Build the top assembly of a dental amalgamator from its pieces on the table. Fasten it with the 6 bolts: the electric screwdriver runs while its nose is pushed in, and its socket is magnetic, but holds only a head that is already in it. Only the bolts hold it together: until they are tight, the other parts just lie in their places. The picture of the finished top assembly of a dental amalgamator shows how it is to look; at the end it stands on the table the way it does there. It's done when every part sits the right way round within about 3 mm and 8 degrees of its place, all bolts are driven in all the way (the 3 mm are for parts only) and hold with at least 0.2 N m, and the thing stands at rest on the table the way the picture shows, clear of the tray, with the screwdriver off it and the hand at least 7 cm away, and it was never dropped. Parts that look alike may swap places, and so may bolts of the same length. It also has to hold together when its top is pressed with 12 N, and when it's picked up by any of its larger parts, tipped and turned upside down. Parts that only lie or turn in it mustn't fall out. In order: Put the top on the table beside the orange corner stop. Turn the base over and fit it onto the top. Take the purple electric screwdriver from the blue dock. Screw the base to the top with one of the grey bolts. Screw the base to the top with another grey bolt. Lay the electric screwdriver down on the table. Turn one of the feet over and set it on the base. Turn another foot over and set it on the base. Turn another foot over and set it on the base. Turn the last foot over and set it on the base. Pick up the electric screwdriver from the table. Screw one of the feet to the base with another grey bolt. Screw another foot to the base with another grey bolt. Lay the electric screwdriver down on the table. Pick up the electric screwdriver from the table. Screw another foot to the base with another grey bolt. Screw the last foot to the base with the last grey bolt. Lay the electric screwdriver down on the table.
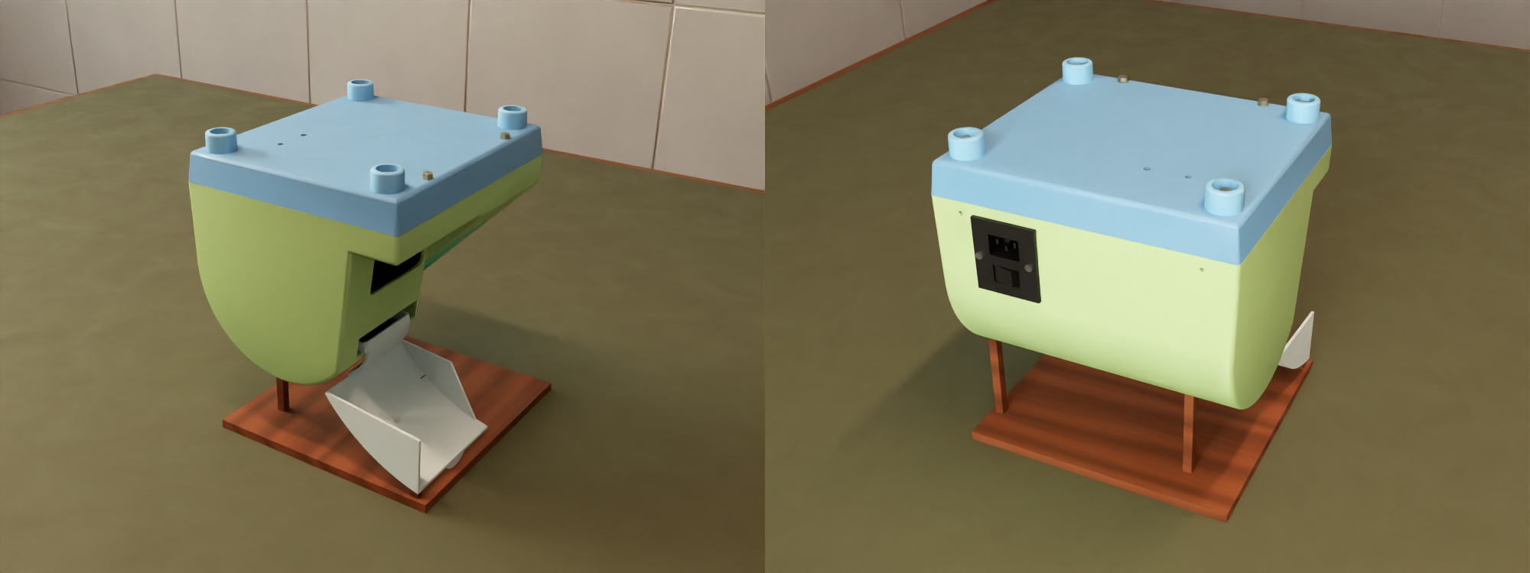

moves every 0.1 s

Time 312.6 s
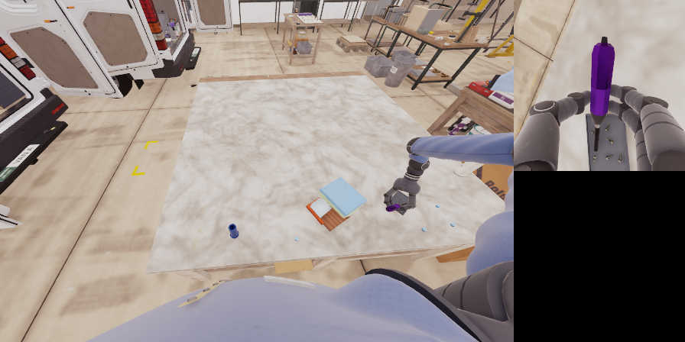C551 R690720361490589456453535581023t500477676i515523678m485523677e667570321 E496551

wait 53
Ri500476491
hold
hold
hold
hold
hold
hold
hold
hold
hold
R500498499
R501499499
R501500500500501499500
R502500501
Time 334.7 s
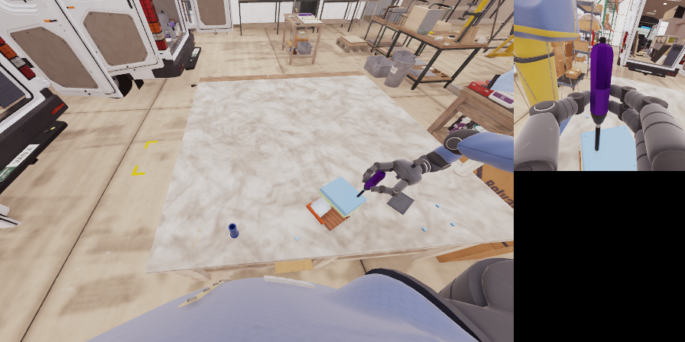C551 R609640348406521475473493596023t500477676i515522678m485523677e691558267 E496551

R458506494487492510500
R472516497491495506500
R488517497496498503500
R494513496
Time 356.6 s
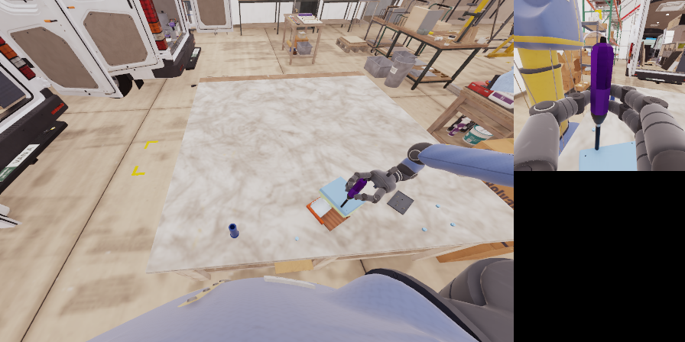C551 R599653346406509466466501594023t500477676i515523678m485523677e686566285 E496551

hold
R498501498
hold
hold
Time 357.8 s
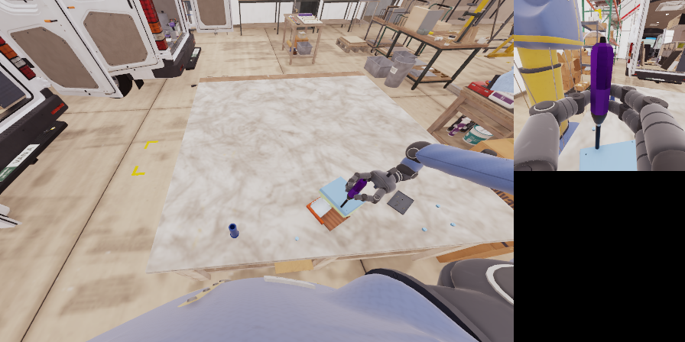C551 R599654346406509466466501594023t500477676i515523677m485523677e685575283 E496551

R497501499
hold
R497501498
hold
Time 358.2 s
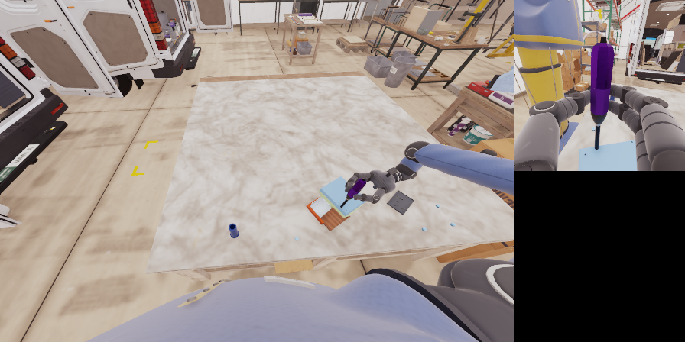C551 R599654346406509466466501594023t500477676i515523677m485523677e685576283 E496551

R498501498
R498501498
hold
R498501498
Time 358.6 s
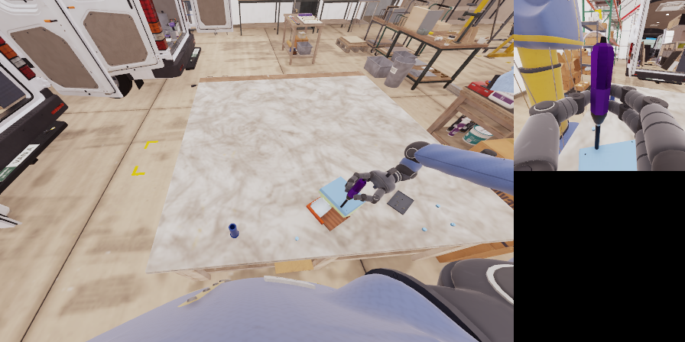C551 R599654347406509466466501594023t500477676i515523677m485523677e685576283 E496551

R498502498
hold
hold
hold
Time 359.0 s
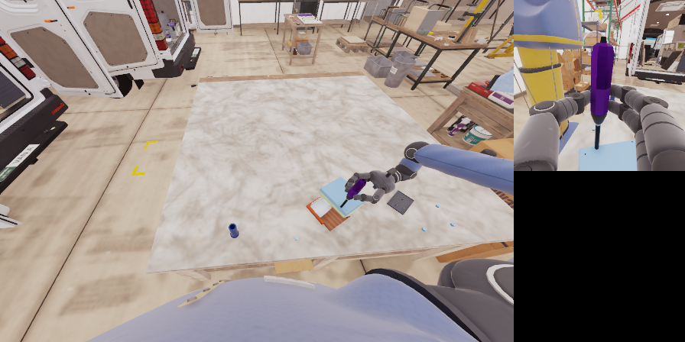C551 R599654347406509466466501594023t500477676i515523677m485523677e685576284 E496551

hold
hold
hold
hold
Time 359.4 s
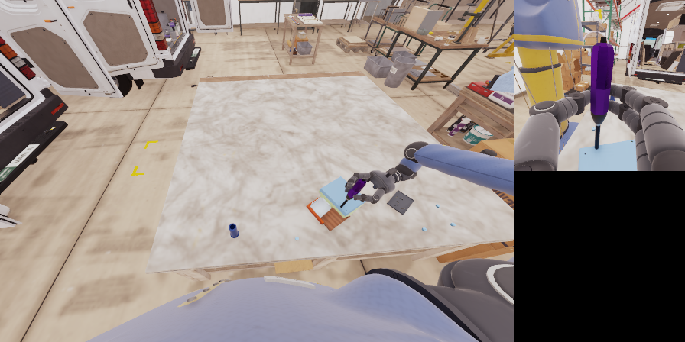C551 R599655347406509466466501594023t500477676i515523677m485523677e685576284 E496551

hold
hold
Rt500525489i500474489m500474489
R498502499i500474490
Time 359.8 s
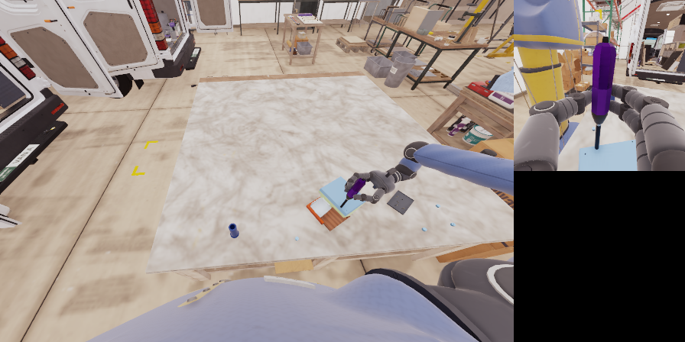C551 R599655347406509466466501594023t500478675i515524678m485524677e685576284 E496551

Rm500475490
R498501497
Rt500527488
hold
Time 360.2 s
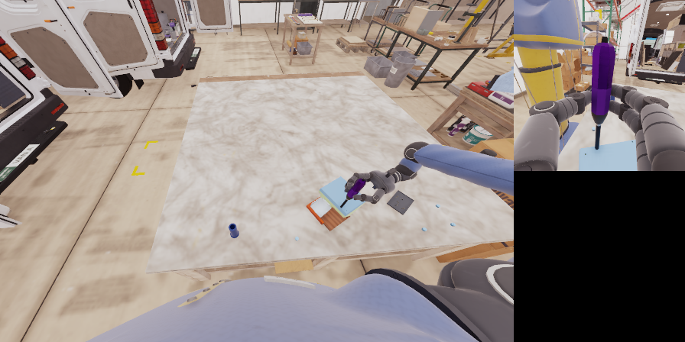C551 R599655346406509466466501594023t500478675i515524678m485524677e685576284 E496551

R498502498
hold
hold
hold
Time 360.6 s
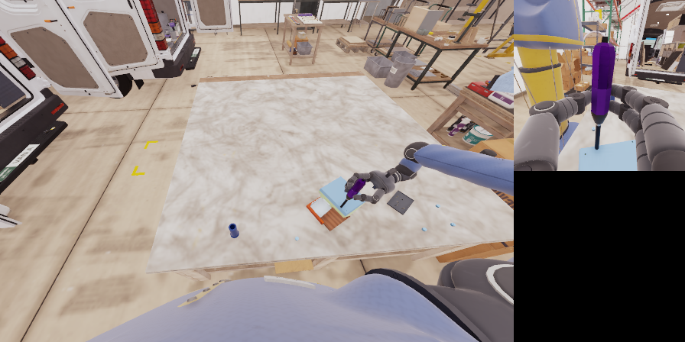C551 R599655347406509466466501594023t500478675i515524678m485524677e685576284 E496551

hold
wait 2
Re496514502
hold
R498501498
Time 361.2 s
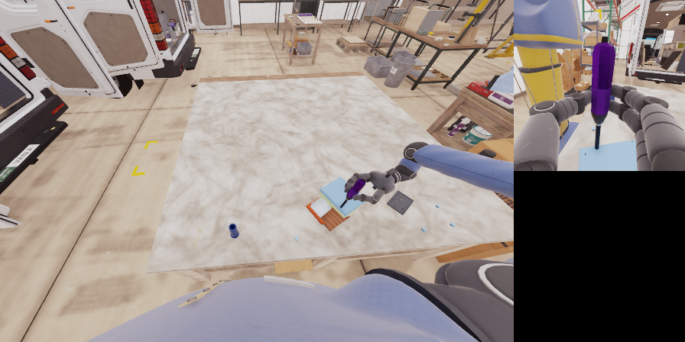C551 R599655346406509466466501594023t500478675i515524678m485524677e685579283 E496551

R497500499499500499500
R496499501497500498500e498499508
R495498503496500498500
R494498506493500497500e496499514
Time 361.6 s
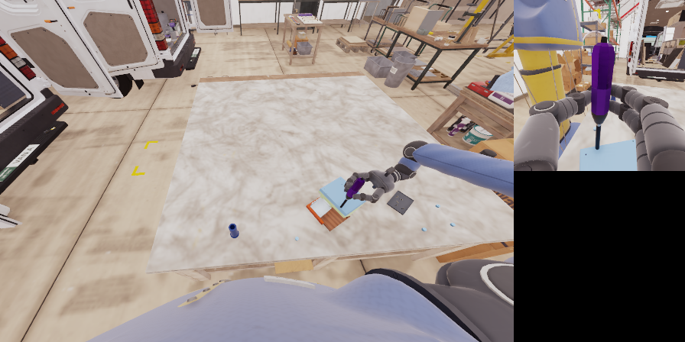C551 R598654348407509466466505594023t500478676i515523678m485524677e684578284 E496551

R493500509491500495500e494499518
R492501511490500494500e493499520
R492502511489500494500e492499521
R491502511488500494500t500527488e491500523
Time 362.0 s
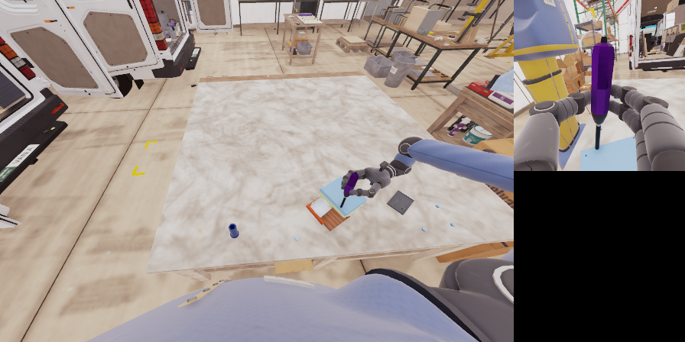C551 R596655352407510464467521592023t500478676i515523678m485524677e682577290 E496551

R492502512488500494500e490499524
R492504512489501494500e489498525
R492505512489501495500e489499525
R491504510490500495500
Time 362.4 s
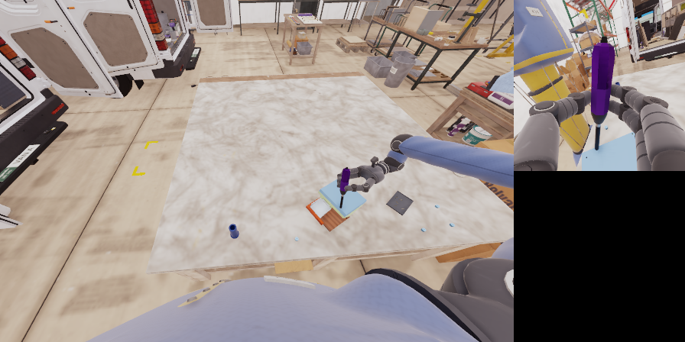C551 R594658358408511463469539587023t500478676i515523678m485524677e679578298 E496551

R492502509491500495500e491500521
R495497506495500497500
R496494503498500499500e496493512
R495489503
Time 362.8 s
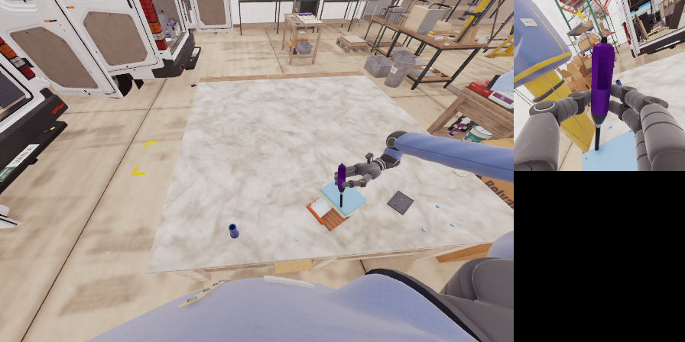C551 R592657361408511461471548583023t500478676i515523678m485524677e677575303 E496551

R495486503e498491507
R495487503
R495491501e498492507
R495494500
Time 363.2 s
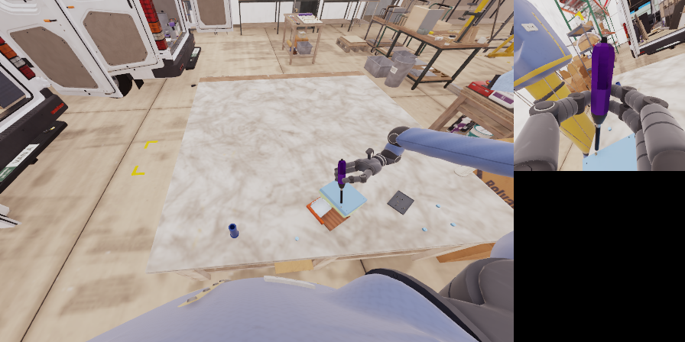C551 R591652363409511461471548583023t500478676i515523678m485524677e677572303 E496551

hold
hold
hold
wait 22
Rt500526489
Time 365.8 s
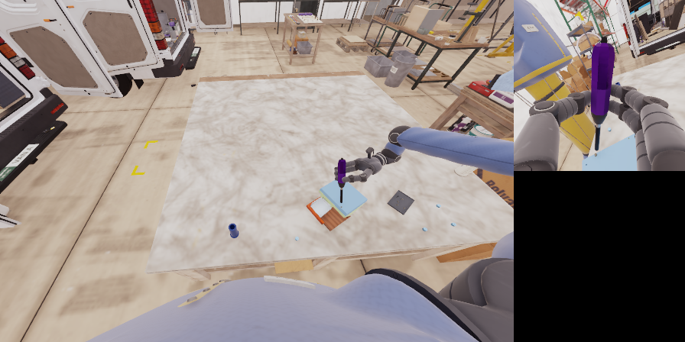C551 R591651364408511461471548583023t500478676i515523678m485524677e678572303 E496551

hold
hold
Rt500527488
hold
hold
hold
hold
hold
hold
hold
hold
hold
hold
hold
Ri500476490
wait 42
Rt500526489
